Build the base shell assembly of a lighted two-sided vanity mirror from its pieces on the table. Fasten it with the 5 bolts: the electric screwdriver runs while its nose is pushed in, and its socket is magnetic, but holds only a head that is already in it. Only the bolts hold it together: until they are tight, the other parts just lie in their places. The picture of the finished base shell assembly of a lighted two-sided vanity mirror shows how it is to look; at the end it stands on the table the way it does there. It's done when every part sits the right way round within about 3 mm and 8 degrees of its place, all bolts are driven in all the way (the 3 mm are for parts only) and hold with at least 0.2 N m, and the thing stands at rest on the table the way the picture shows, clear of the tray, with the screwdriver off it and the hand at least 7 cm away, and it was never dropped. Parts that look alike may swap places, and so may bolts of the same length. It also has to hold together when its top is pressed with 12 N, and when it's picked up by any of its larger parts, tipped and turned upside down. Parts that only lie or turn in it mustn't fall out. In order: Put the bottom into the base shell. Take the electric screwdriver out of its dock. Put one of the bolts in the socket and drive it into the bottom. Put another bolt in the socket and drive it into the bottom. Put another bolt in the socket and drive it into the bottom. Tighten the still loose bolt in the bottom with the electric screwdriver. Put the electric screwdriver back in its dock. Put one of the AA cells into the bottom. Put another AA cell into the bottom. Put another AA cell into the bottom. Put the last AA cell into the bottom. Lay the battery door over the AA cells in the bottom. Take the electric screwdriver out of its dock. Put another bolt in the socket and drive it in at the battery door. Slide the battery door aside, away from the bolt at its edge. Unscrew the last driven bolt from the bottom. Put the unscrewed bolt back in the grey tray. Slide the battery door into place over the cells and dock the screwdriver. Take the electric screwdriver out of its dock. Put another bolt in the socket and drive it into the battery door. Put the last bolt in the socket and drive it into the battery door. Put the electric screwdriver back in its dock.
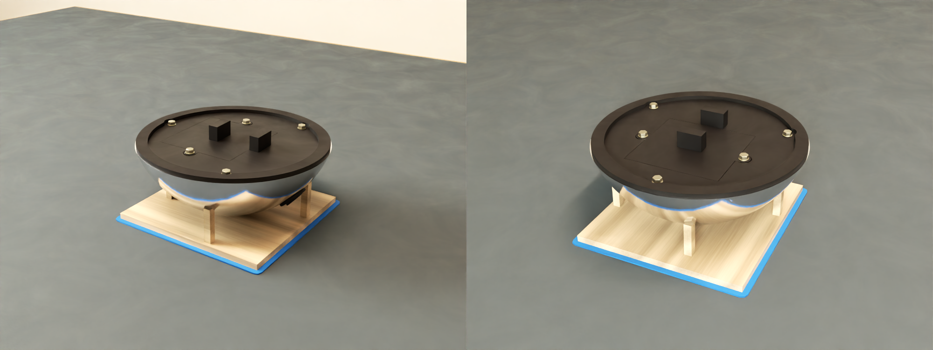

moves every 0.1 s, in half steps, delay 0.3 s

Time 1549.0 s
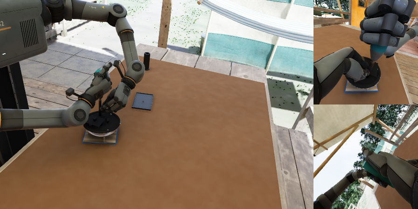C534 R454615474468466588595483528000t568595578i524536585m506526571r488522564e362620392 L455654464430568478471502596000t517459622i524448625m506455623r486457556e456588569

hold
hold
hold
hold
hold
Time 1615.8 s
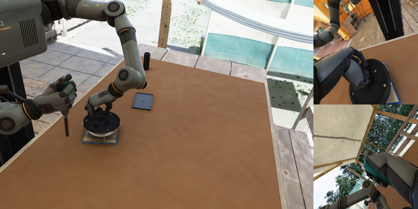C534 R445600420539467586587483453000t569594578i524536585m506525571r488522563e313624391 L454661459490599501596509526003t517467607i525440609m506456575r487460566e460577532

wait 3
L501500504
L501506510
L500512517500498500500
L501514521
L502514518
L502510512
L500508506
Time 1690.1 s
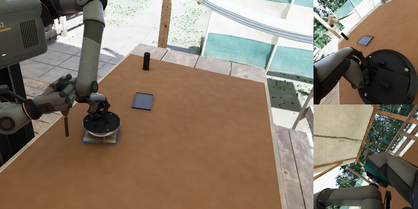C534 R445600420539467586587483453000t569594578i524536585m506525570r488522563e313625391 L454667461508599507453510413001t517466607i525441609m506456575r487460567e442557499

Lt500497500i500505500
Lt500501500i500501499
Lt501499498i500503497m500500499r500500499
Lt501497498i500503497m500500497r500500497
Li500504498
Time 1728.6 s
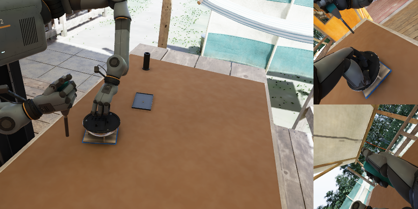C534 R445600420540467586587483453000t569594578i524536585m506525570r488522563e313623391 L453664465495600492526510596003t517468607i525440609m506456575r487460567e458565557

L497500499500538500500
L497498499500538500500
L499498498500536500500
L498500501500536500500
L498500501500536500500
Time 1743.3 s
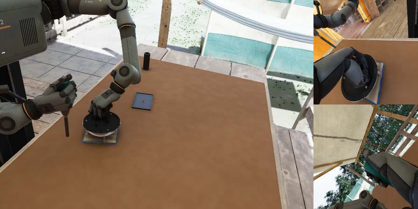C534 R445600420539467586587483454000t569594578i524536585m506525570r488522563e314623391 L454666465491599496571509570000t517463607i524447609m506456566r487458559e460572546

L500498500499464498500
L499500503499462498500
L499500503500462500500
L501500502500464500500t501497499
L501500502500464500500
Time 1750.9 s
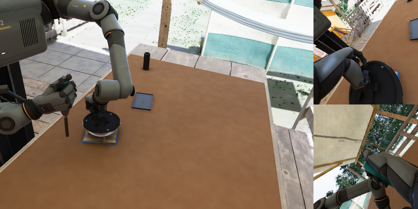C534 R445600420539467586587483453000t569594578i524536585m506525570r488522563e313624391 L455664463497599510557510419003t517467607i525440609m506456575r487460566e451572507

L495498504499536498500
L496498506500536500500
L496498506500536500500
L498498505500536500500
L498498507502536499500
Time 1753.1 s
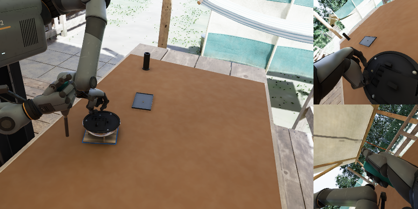C534 R445600420539467586587483453000t569594578i524536585m506525570r488522563e313624391 L452663464507599507453510412003t517467607i525440609m506456575r487460566e445555503

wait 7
L501500497
L506504492
L507506489
L507508489
L506508492
L501506497499502498500
L500504500
L500504500
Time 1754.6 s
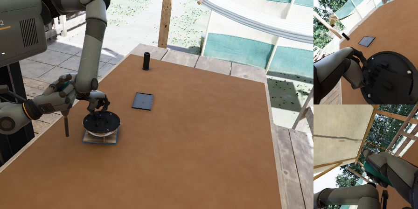C534 R445600420540467586587483453000t569594578i524536585m506525570r488522563e313624391 L454665462507599507453510412003t517467607i525440609m506456575r487460566e444558501

hold
hold
hold
hold
hold
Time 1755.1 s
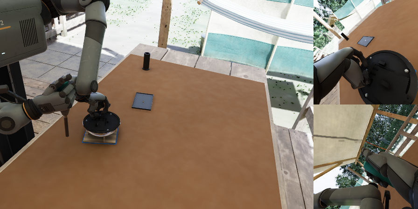C534 R445600420539467586587483453000t569594578i524536585m506525570r488522563e313624391 L454666461508599507453510413003t517467607i525440609m506456575r487460566e444558501

L498500501
hold
hold
hold
L498502501
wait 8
Lt501495500i500505500
hold
Li499505500
Lt500497500i500505499
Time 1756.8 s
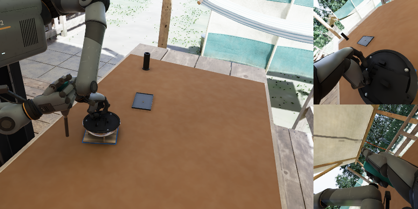C534 R445600420539467586587483453000t569594578i524536585m506525570r488522563e313624391 L454666461508599507453510413003t517467607i525440609m506456575r487460566e444559501

Lt500502500i500505499
Lt500500499i500501499
Lt501498498i500503498m500500497r500500498
Lt501496498i500503497r500500497
Li500504498m500500497
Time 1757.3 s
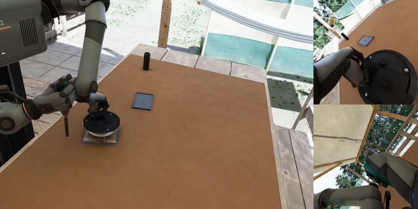C534 R445600420539467586587483453000t569594578i524536585m506525570r488522563e313624391 L454666461508599507453510413000t517464608i525446609m506456575r487460566e444559501

R498498501 Lm500500497r500500497
Lm500500497r500500497
Lm500500497
Lm500500497r500500497
Lm500500497
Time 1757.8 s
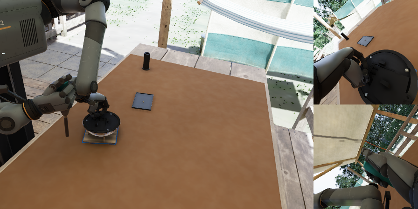C534 R444600420539467586587483453000t569594578i524536585m506525570r488522563e313623391 L454666461508599507453510413000t517463607i525446609m506456570r487460562e444559501

Lm500500497r500499497
Lm500500497
R501498502 Lr500499498
L500500500500492500500m500499498r500499499
L500502500500478500500r500499499
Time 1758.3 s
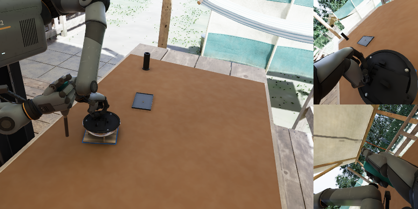C534 R444600420539467586587483453000t569594578i524536585m506525570r488522563e313623391 L454666461508599507453510413000t517463607i525446609m506456566r487459558e444559501

L498502501501466502500
L499500498501462502500
L499500498500464500500
L500500500500464500500
L500500500500464500500
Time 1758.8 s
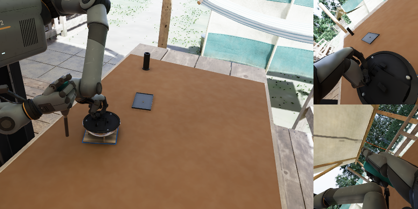C534 R445600420540467586587483453000t569594578i524536585m506525570r488522563e313624391 L454666461506599509469510405000t517463607i525447608m506455563r486458557e445561501

L499500498500464500500
L499500498500464500500
L499500498500462500500
L500500500500462500500
L500500500498464501500
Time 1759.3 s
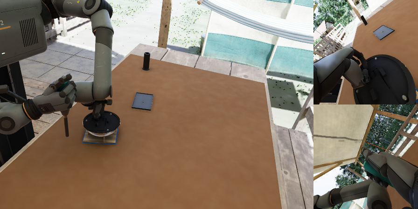C534 R445600420540467586587483453000t569594578i524536585m506525570r488522563e313624391 L455666462503599510506510401000t517463607i525447608m506455563r486458557e447568502

L500500500500464500500t501495498
L500500500500464500500
L500500500500464500500
L500500500500464500500
L500500500500464500500
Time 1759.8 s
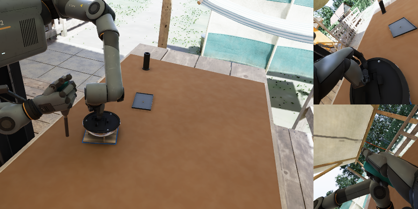C534 R445600420540467586587483453000t569594578i524536585m506525570r488522563e313624391 L455666462499599511537510408000t517463607i525447609m506455563r486458557e449572504

L500500500500464500500
L500500500500464500500e510504516
L500500500498464501500
L500500500498464501500
L500500500500464500500
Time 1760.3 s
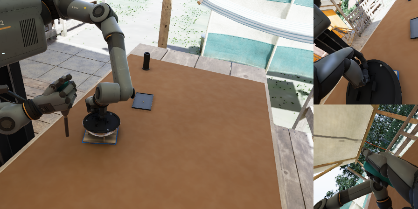C534 R445600420540467586587483453000t569594578i524536585m506525570r488522563e313623391 L455666463496599510569510428000t517463607i525447609m506455563r486458557e452575509

L502500499500464500500
L502500499500464500500
L501500502500462500500
L501500502500464500500
L501500502500464500500
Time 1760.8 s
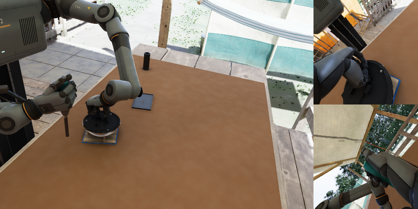C534 R445600420539467586587483453000t569594578i524536585m506525570r488522563e313622391 L456666463493599508589510456000t517463607i525447609m506455563r486458557e455577515

L500500500498464501500
L500500500498464501500
L501500502500464500500
L501500502500464500500e509490531
Re499506498 L503500501500462500500
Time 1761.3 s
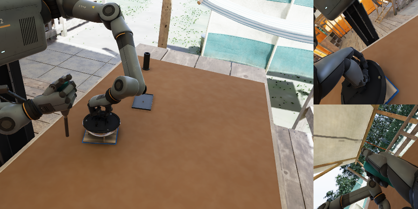C534 R445600420539467586587483453000t569594578i524536585m506525570r488522563e313622391 L455666464491599505598510485000t517463607i525447609m506455563r486458557e457577521

L503500501500462500500
L501500502498464501500i500504498
L501500502497464499500
L501500502500464500500
L500500500500464500500
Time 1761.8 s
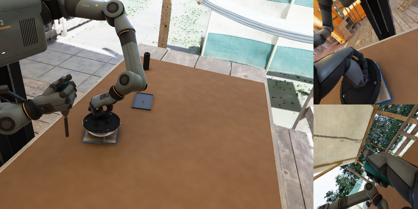C534 R445600420540467586587483453000t569594578i524536585m506525570r488522563e313623391 L455666464490599502597510520000t517463607i525447609m506455563r486458557e459576531

L500502500500464500500
L503502501498464501500e501488533
L501500502498464501500t500496499
L500500500500464500500
L500502500500464500500
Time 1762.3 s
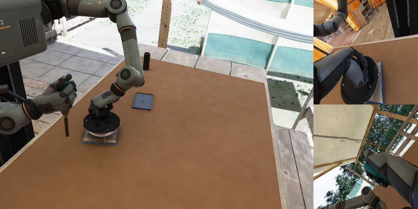C534 R445600420539467586587483454000t569594578i524536585m506525570r488522563e313623391 L454666465490599498585509552000t517463607i525447609m506455563r486458557e460574541

L500502500500464500500
R499498498 L501502502500464500500
L501502502499464498500
L501502502499462498500
L501502502498464501500
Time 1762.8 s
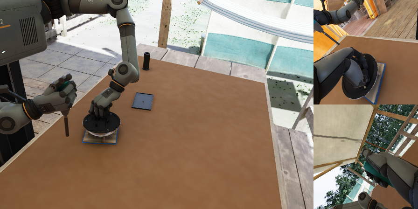C534 R445600420539467586587483454000t569594578i524536585m506525570r488522563e313623391 L454666465491599495563509577000t517463607i524447609m506455563r486458557e460572549

L501502502498464501500
R501498502 L501502502500464500500
L501502502500464500500i500505497
L501502502500464500500
L501502502500464500500
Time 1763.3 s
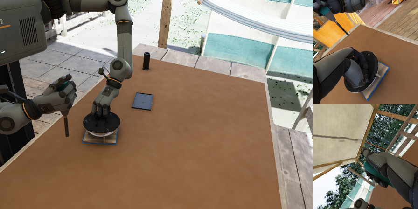C534 R445600420539467586587483453000t569594578i524536585m506525570r488522563e313622391 L453666465494599492532510594000t517462607i524447609m506455563r486458557e459569556

L501502502499464498500
L501502502499464498500t501496499
L500502500500470500500
L500502500
L500502500502496499500
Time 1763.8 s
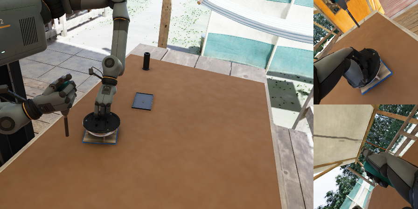C534 R445600420539467586587483453000t569594578i524536585m506525570r488522563e313623391 L453666464497599490499510599000t517462607i524447609m506455563r486458557e458565559

L500502500
hold
hold
hold
hold
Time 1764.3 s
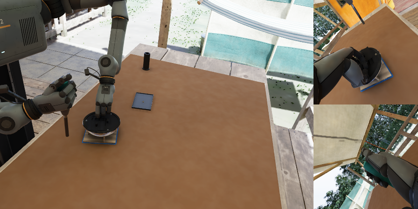C534 R445600420539467586587483453000t569594578i524536585m506525570r488522563e313623391 L452666464498600490488509599000t517463607i524447609m506455563r486458557e458563558

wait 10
Lt502496498
hold
hold
hold
hold
hold
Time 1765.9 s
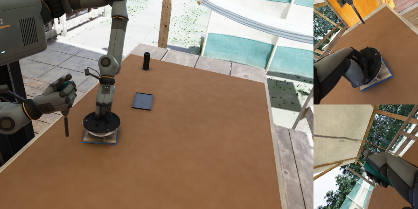C534 R445600420539467586587483453000t569594578i524536585m506525570r488522563e313623391 L453666464498600490488509599000t517463607i524447609m506455563r486458557e458563558

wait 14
Lt500498500i500502499
Lt500499500i500501500
Lt500501500i500499500
Lt500502500i500498500
Lt500503500i500497500
Lt500504500i500496500
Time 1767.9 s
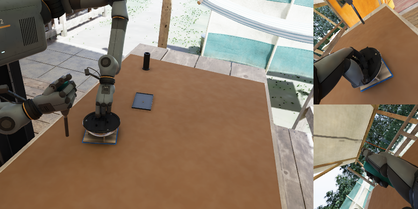C534 R445600420539467586587483453000t569594578i524536585m506525570r488522563e313623391 L453666464498600491488509599000t517463607i524447609m506455563r486458557e458563558

Lt500506501i500496500
Lt500503501i500496500m500501503r500501503
Lm500501507r500502506
Lt500499500m500502507r500502507
Lm500500507r500501506
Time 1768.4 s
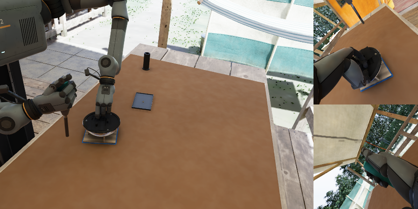C534 R445600420539467586587483453000t569594578i524536585m506525570r488522563e313623391 L453666464498600491488509599002t517468607i525442609m506455563r486458557e458563558

Lm500500505r500500504
L500496500r500500503
L500494500m500500502
L498490501
L498488501
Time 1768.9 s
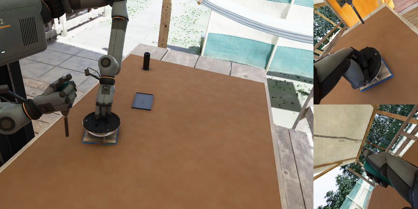C534 R445600420539467586587483453000t569594578i524536585m506525570r488522563e313623391 L453666464498600491488509599002t517467607i525440609m506456574r487460566e458563558

L500490500500508500500
L500494500500524500500
L500498500500534500500
L500500500498536501500
L497500499498536501500
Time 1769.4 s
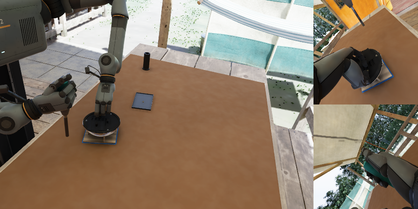C534 R444600420539467586587483453000t569594578i524536585m506525570r488522563e313623391 L452664464497600491493509599002t517467607i525440609m506456575r487460567e457561558

L499500498500536500500
L499500498500538500500
L497500499500536500500
L497500499500536500500
L499498498500536500500
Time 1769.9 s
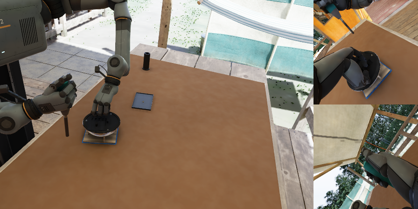C534 R445600420540467586587483453000t569594578i524536585m506525570r488522563e313623391 L453664465494599492527510596002t517467607i525440609m506456575r487460567e458566558

L498498501500536500500
L498500501500536500500
L497500499500536500500
L497500499502536499500
L497500499502536499500
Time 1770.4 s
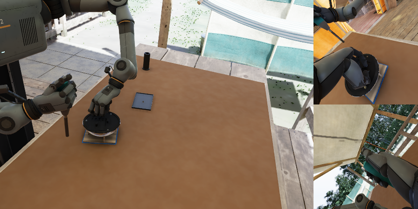C534 R445600420540467586587483453000t569594578i524536585m506525570r488522563e313623391 L454664465492599494558510581002t517467607i525440609m506456575r487460567e459569553

L497498499500538500500
L498498501500538500500
L498500501500536500500
L498500501501536502500
L498500501502536499500
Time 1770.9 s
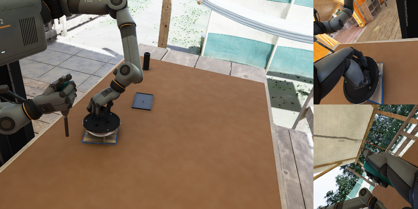C534 R445600420540467586587483453000t569594578i524536585m506525570r488522563e313623391 L454664465490599497582510556002t517467607i525440609m506456575r487460567e460571544

L497500499502536499500
L497498499500536500500
L498500501500536500500
L499500503500536500500
L499500503502536499500
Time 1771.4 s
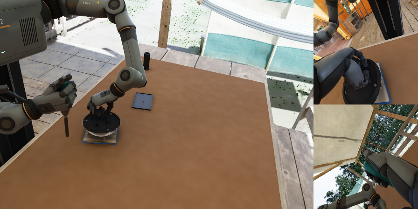C534 R445600420540467586587483453000t569594578i524536585m506525570r488522563e313623391 L455664464490599501596510525002t517467607i525440609m506456575r487460567e460573535

L498498501502536499500
L498498501500536500500
L498500501500536500500
L498500501499536498500
L498500501499536498500
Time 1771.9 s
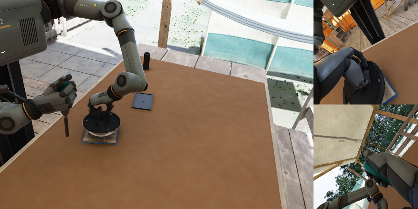C534 R445600420540467586587483453000t569594578i524536585m506525570r488522563e313623391 L455664464490599504599510491002t517467607i525440609m506456575r487460567e458575525

L496498501500538500500
L498498501502538499500
L497500499502536499500
L498500501500536500500
L497500503500536500500
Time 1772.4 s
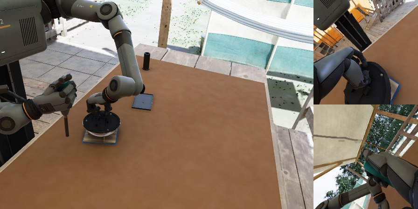C534 R445600420539467586587483453000t569594578i524536585m506525570r488522563e313623391 L456664464492599507590510457002t517467607i525440609m506456575r487460567e456575517

L496500501500536500500
L496498501500536500500
L496498501499536498500
L497500503499536498500
L495500504500538500500e486482479
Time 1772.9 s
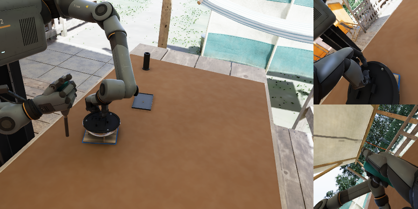C534 R445600420539467586587483453000t569594578i524536585m506525570r488522563e313623391 L455664463495599509570510430002t517467607i525440609m506456575r487460567e453575511

L495498504502538499500
L494496502502536499500
L495496504500536500500
L496500506500536500500
L498498505500536500500
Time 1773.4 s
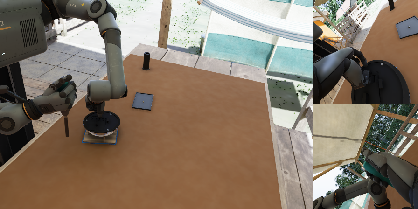C534 R445600420540467586587483453000t569594578i524536585m506525570r488522563e313624391 L454664462499599510542510410002t517467607i525440609m506456575r487460567e450571506

L498498505500536500500
L498498505500536500500
L498498505500536500500
L498498507500536500500
L500498506500536500500
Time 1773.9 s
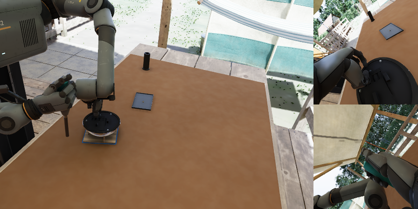C534 R445600420539467586587483453000t569594578i524536585m506525570r488522563e313624391 L453663463502599510509510401002t517467607i525440609m506456575r487460567e448566504

L501498508500536500500
L500498506499538498500
L502500506499536498500
L501500504500536500500
L501498504500528500500
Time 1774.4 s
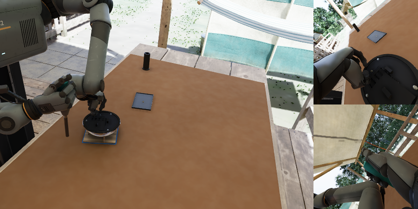C534 R445600420539467586587483453000t569594578i524536585m506525570r488522563e313624391 L453663464505599509474510404002t517467607i525440609m506456575r487460567e447561504

hold
L501500502500502500500
L500500500
hold
hold
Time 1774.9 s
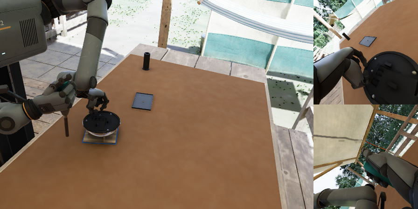C534 R445600420539467586587483453000t569594578i524536585m506525570r488522563e313624391 L452663464508599507453510412002t517467607i525440609m506456575r487460567e446557504

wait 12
L503502497
L506506492
L507508489
L505510490502502499500
L504508492
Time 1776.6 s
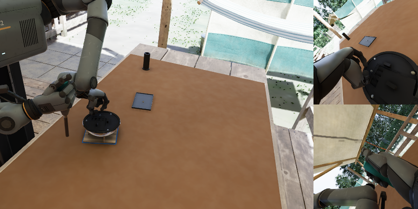C534 R445600420539467586587483453000t569594578i524536585m506525570r488522563e313624391 L453663463507599507453509412002t517467607i525440609m506456575r487460567e446557504

L501506497
L501504502
L499504503
hold
hold
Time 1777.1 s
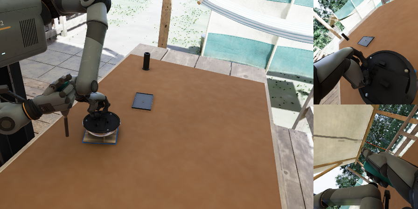C534 R445600420540467586587483453000t569594578i524536585m506525570r488522563e313624391 L454666461508599508453510413002t517467607i525440609m506456575r487460567e445560502

L500500500
hold
hold
hold
hold
hold
L498500501
hold
hold
L500500500
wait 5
Lt500499500i500502500
Lt500495500i500505500
hold
Li500505500
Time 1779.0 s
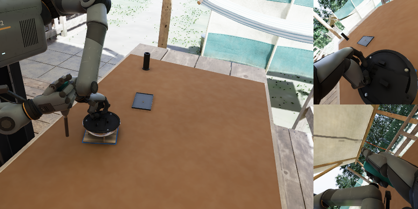C534 R445600420539467586587483453000t569594578i524536585m506525570r488522563e313624391 L454666461508599508453510413002t517467607i525440609m506456575r487460567e445560502

Lt500497500i500505500
Lt500501500i500501500
Lt500499499i500502498m500500499r500500499
Lt501498498m500500497r500500497
Lt501496499i500504498
